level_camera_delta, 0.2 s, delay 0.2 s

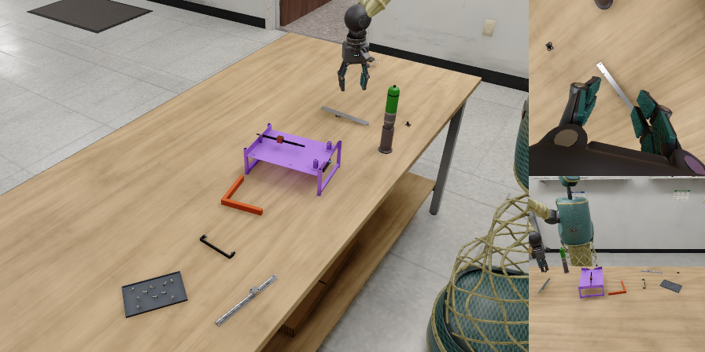R 286 783 1546, 1 100 0, -100 1 -5, 62. Base. Camera 946, -2 61 79, 100 3 0

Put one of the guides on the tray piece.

R499554514500439500489 B500500500
